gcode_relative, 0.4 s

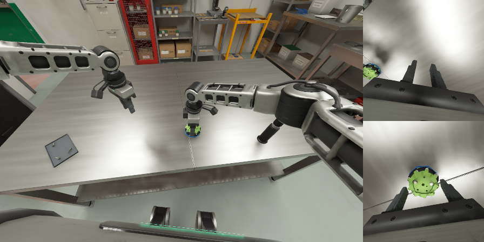R 488 -13 37, 0 -1 -100, -100 -5 0, 82. L 479 270 149, 0 -1 -100, 55 84 0, 34. Base. Head 5 50. Camera 117 7 520, 64 6 -77, 9 -100 0

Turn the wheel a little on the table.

T1 G91 G1 X0.0 Y0.0 Z0.0 A0.0 B0.0 C0.0 S72.3
